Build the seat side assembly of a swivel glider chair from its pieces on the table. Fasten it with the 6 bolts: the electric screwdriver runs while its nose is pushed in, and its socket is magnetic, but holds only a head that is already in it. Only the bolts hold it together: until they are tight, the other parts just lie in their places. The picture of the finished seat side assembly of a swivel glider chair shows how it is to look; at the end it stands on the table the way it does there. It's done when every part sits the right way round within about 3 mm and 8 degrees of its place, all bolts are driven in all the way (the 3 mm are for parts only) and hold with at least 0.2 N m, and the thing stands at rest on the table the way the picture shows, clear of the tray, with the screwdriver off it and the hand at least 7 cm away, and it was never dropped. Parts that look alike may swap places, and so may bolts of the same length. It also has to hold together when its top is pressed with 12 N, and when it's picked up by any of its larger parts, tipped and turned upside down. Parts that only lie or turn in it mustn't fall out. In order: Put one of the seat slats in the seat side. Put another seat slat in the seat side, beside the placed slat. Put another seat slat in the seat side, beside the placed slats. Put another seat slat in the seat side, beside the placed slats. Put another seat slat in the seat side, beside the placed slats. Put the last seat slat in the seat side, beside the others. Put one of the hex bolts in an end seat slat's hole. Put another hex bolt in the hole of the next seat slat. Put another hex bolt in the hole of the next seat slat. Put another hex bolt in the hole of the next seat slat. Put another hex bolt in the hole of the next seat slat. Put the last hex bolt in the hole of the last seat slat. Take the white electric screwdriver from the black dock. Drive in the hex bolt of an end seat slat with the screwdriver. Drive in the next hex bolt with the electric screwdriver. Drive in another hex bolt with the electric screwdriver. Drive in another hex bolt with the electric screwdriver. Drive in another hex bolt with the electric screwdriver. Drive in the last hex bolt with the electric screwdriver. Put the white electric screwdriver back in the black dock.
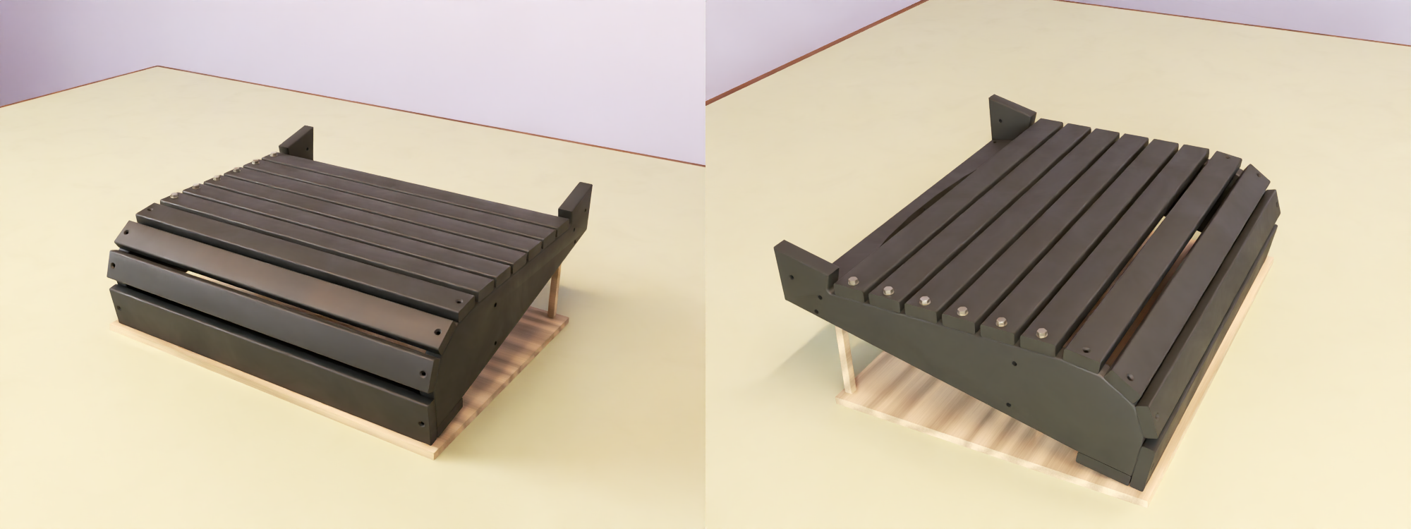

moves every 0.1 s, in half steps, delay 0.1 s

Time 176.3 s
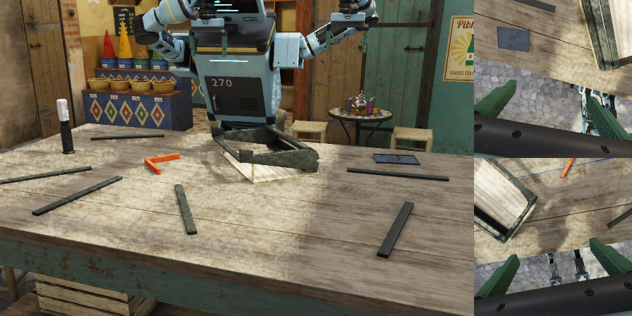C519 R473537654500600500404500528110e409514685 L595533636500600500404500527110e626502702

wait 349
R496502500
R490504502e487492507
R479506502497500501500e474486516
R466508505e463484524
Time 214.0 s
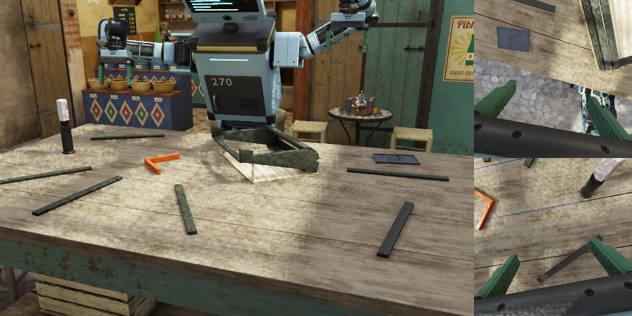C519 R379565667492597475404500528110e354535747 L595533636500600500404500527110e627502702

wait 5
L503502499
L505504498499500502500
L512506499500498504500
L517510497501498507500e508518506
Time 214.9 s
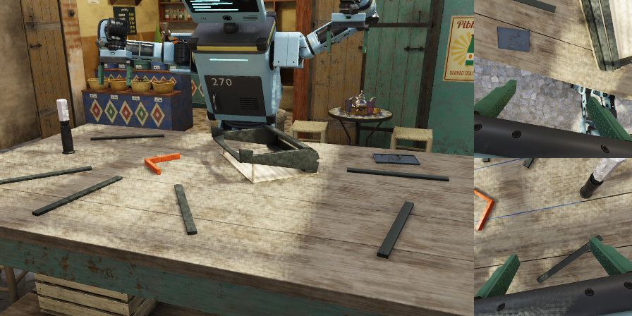C519 R379565667492597475404500528110e354535747 L595533636500600500404500527110e627503702

Re501496503 L520516497500498509500
R500500500 L522520496499498511500e516528508
L528524494498500513500
L529530492499500515500e520536506
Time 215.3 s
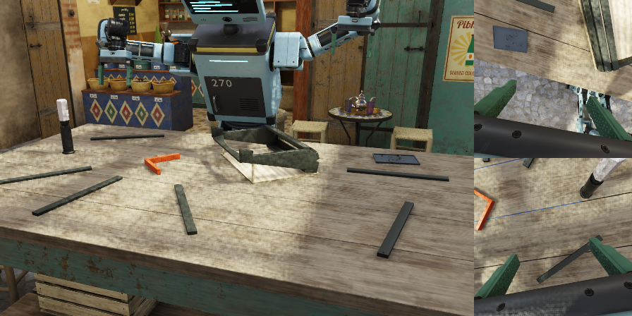C519 R379564667492597475404500528110e354534747 L599537635493600500404493526110e630508703

L525538490500500518500
L524542488500502518500e517546502
L521548486500504518500
L515552483499504520500
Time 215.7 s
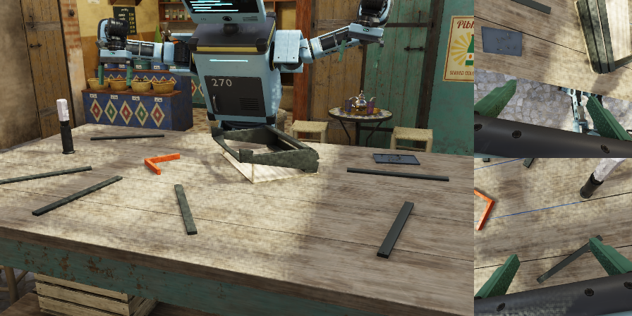C519 R379565667492597475404500528110e354534747 L606545633480598499406481526110e634518704

L509558478499506520500
L500562473499508520500e507558481
L490562470499510520500e502562474
L479564467498514517500
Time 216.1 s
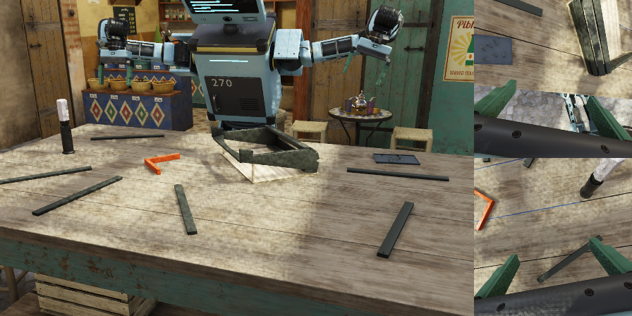C519 R379564667492597475404500528110e354534747 L608557628465594500411467531110e636530701

L467564463498518517500
L456560459496520516500e486556452
Re500496504 L446558457495522513500e481542450
L437552452495522511500e475532444
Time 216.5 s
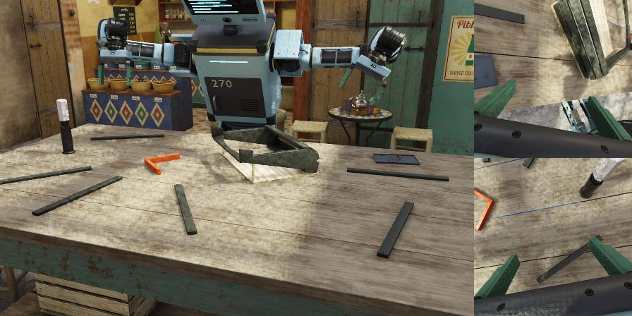C519 R379564667492597475404500528110e354534747 L601571620453588504421456543110e635544692

R499506502500500500500 L425546453494526508500e467530438
R500498500 L419536452493528505500e462522433
Re501496503 L418528454492528503500e458510433
L417518455489530499500e453502433
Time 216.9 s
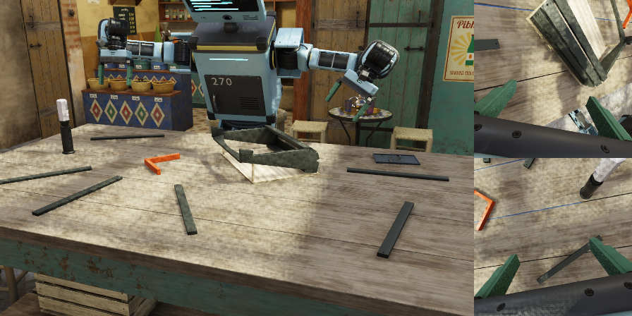C519 R379564667492596475404500528110e354535747 L585581610448585510434453559110e628550679

L416510457488530496500e451490437
L419510461490528493500e448484440
L420504463489526490500e444476442
L425500466488524487500e443470448
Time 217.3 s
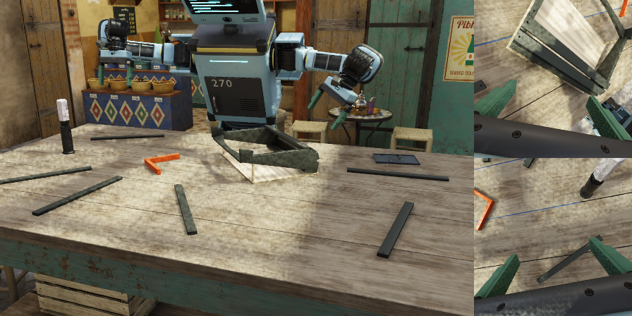C519 R379565667492597475404500528110e354535747 L567585601453587515449459575110e616549664

L430500471490524484500e441468452
L437496474491522482500e443464457
Re500502500 L443492475491518482500e444460465
L451486477489518481500e446458470
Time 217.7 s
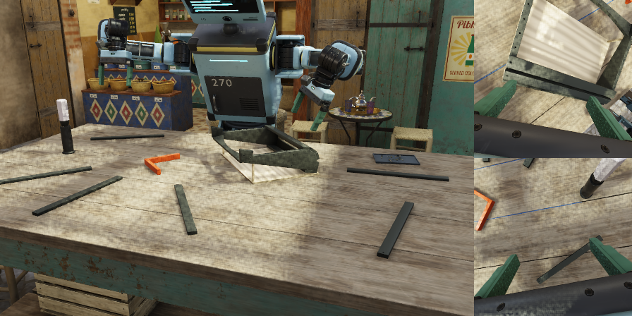C519 R379565667492597475404500528110e354535747 L552585594467593517460470586110e604542654

L460484477487516482500e451456477
L468484479487514482500e455460483
Re500498500 L473476477489512483500e455458486
L481482481489510481500
